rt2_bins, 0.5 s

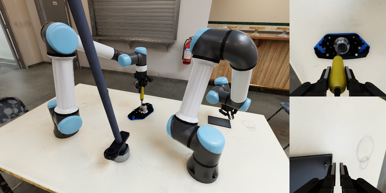R 524 -595 50, 3 -44 -90, 7 -90 44, 8. L 446 42 186, 1 -2 -100, -94 34 -2, 29. Camera -506 -309 682, 83 28 -48, 33 -94 1

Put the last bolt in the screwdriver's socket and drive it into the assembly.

0 128 128 128 128 128 128 228 128 128 128 128 128 128 196
